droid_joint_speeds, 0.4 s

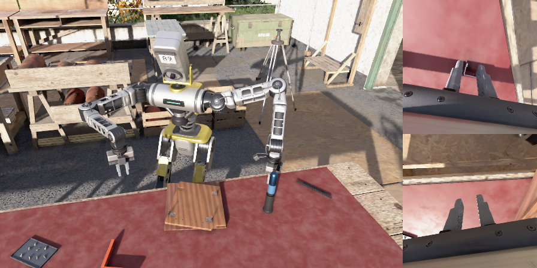R joints 86 33 -87 96 -93 92 -156, 459 -120 143, 0 -1 -100, -63 77 -1, 25. L joints 38 116 -82 113 -83 45 -101, 182 536 42, -1 0 -100, -100 9 1, 26. Torso joints 366. Base. Camera 1331 532 1005, -81 -25 -53, -30 95 0

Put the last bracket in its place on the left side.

[0.00, 0.00, 0.00, 0.00, 0.00, 0.00, 0.00, 0.77, 0.00, -0.03, 0.03, -0.02, 0.00, 0.03, 0.01, 0.76, 0.000, 0.000, 0.000, 0.000]
